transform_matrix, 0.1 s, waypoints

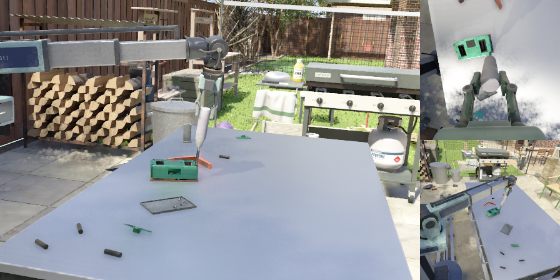R 790 353 254, -14 9 -99, 98 15 -13, 37. Base. Camera 1151 -1310 555, -19 95 -23, 98 21 5
matrix: -0.136 0.981 -0.139 0.790 0.985 0.148 0.085 0.353 0.104 -0.125 -0.987 0.254; gripper: 0.037
base: 0.000 0.000 0.000

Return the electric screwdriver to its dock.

matrix: -0.136 0.980 -0.145 0.791 0.985 0.150 0.089 0.354 0.109 -0.131 -0.985 0.254; gripper: 0.001
